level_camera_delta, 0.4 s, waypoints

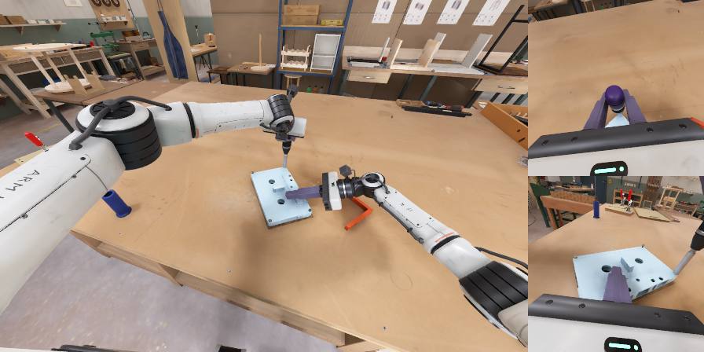R 93 481 417, -89 41 21, 23 0 97, 0. L 91 345 592, 22 67 71, 95 0 -30, 34. Base. Camera 527, 0 68 73, 100 0 0

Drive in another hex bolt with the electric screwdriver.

R501505500499500499500 L500513499498500500490 B500500500
